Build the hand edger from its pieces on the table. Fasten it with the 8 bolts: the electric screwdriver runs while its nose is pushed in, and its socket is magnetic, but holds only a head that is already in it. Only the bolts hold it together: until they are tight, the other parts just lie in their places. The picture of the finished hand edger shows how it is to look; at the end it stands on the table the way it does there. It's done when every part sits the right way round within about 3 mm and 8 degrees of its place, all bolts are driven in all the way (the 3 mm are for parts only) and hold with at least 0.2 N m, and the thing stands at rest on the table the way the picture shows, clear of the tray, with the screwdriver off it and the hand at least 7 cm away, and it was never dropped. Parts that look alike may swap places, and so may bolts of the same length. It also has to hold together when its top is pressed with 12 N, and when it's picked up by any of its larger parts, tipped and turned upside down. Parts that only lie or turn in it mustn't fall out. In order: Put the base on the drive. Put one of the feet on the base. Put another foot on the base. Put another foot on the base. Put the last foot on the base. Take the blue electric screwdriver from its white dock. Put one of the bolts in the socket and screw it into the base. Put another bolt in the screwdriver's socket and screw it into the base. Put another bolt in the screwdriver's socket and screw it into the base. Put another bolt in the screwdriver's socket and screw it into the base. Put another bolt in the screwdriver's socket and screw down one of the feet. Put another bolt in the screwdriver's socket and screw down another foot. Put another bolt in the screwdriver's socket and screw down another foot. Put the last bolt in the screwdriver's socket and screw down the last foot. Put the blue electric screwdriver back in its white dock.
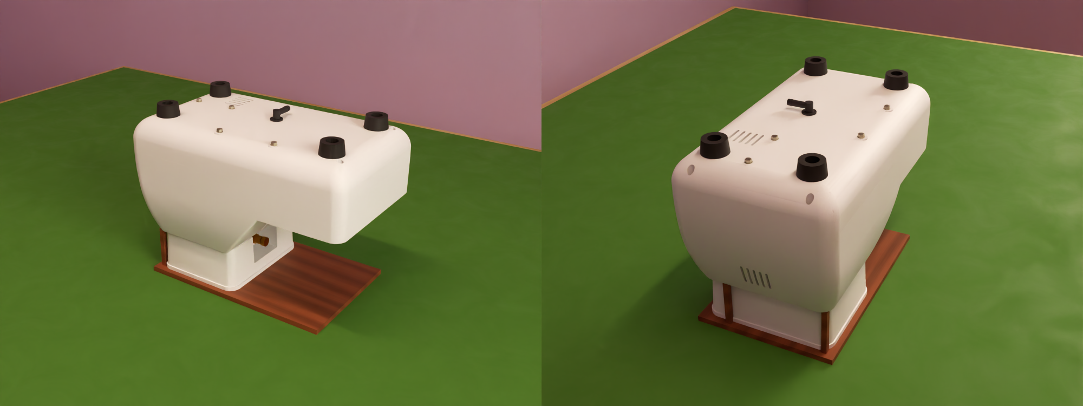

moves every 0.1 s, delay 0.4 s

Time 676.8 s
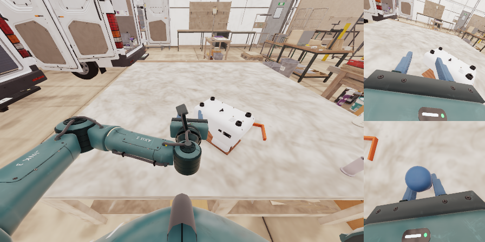C540 R695605325500578562600500501036e636549246 L510568345508513599600499492060e432561308 E500540

hold
hold
hold
Re499507499
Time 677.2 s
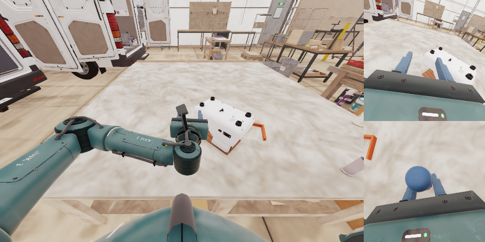C540 R695606325500578562600500501036e636550246 L510568345508513599600499492060e432561308 E500540

hold
hold
R500500500
R500501500
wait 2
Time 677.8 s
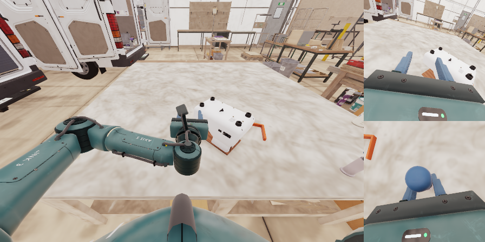C540 R695606325500578562600500501036e636552246 L510568345508513599600499492060e432561308 E500540

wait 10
R499500501500500500530
hold
hold
hold
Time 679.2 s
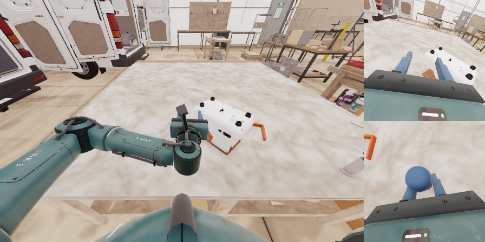C540 R695607325500578562600500501036e636552246 L510568345508513599600499492060e432561308 E500540

hold
hold
hold
hold
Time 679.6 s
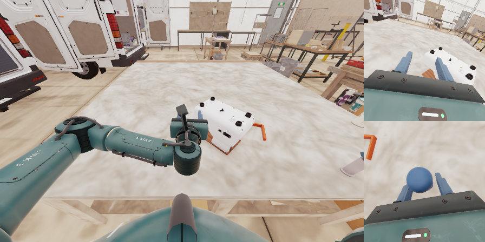C540 R695606325500578562600500501064e636552246 L510568345508513599600499492060e432561308 E500540

hold
R500498498
R500494495
R501485488
R501476481
R500466475
R500459472e499448479
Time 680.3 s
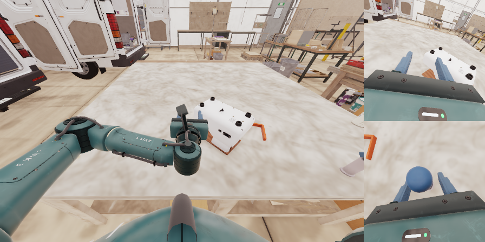C540 R695606324500578562600500501066e636551245 L510568345508513599600499492060e432561308 E500540

R500454471e496459476
R499453472e494471473
R498453473e494479473
R498452475e495488476
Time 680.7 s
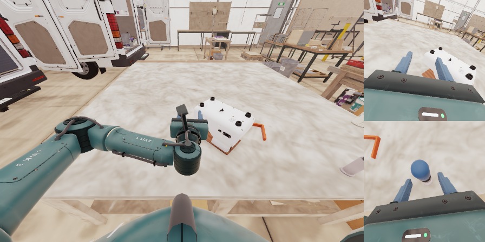C540 R695595316500579562600499501066e637532236 L510568345508513599600499492060e432561308 E500540

R500453478
R501459482e497495489
R502470487
R501482492e500502496 L500500500
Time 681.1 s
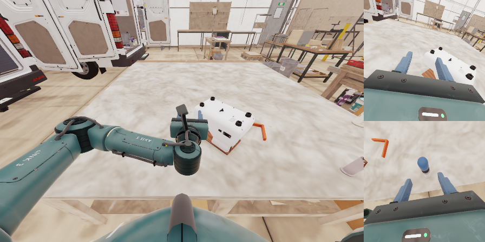C540 R695574304500578562600500500066e635522224 L510568345508513599600499492060e432561308 E500540

R501492496
hold
hold
hold
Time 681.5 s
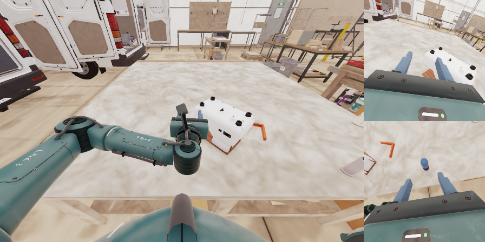C540 R696558297500578562600500501066e634520221 L510568345508513599600499492060e432561308 E500540

hold
hold
hold
hold
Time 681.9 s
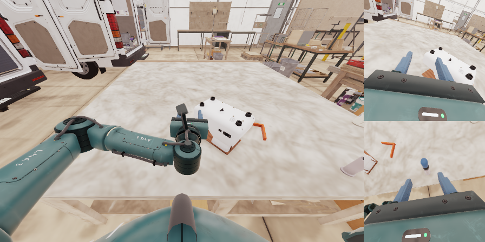C540 R696557296500578562600500501066e634521221 L510568345508513599600499492060e432561308 E500540

hold
hold
hold
hold
